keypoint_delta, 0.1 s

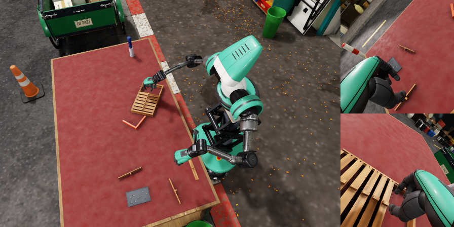R -205 1489 1252, -7 100 2, -95 -7 31, 14, tips 15 26 124, 15 67 125, 7 43 74, -10 40 66, -21 39 59. L 38 1317 570, 0 100 1, 100 0 5, 14, tips 15 -26 124, 15 -67 126, 6 -43 75, -10 -40 66, -21 -39 59. Base. Camera 1579, -1 83 56, 100 2 0

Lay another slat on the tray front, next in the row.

R500477499506501500497501502t500500500i500500500m500500499r500500500l500500500 L500500500t500500500i500500499m500500500r500500499l500500500 B500500500
